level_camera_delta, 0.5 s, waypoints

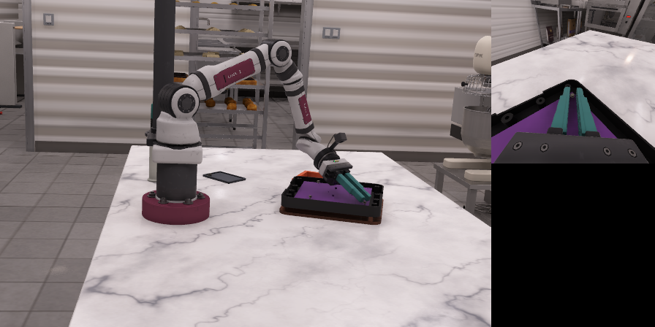R 325 439 1608, 54 42 -73, -81 1 -59, 12. Camera 498, 1 22 97, 100 -5 0

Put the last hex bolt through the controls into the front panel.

R448471557504482515503
